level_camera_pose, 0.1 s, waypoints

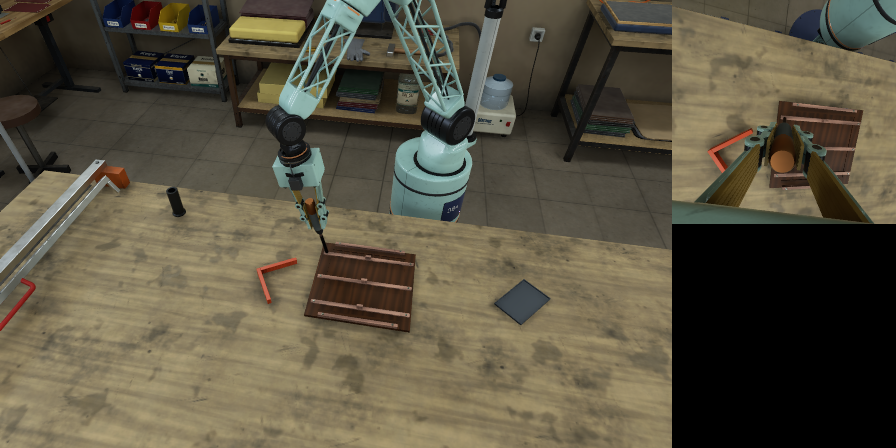R -65 957 989, 20 98 -3, 96 -20 -20, 30. Base. Camera 1120, 0 70 71, 100 0 0
R484739497520598497596480480030 B500500500

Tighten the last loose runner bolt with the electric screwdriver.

R489739497505600499598495480000
